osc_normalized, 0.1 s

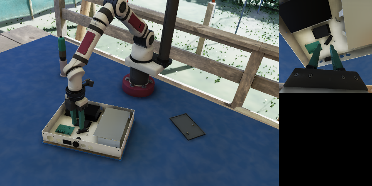R 443 -4 61, -1 0 -100, 3 100 0, 30. Camera 969 546 768, -71 -39 -58, -54 84 9

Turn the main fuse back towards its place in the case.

[-0.008, 0.016, 0.001, -0.001, 0.001, -0.191, 0.24]
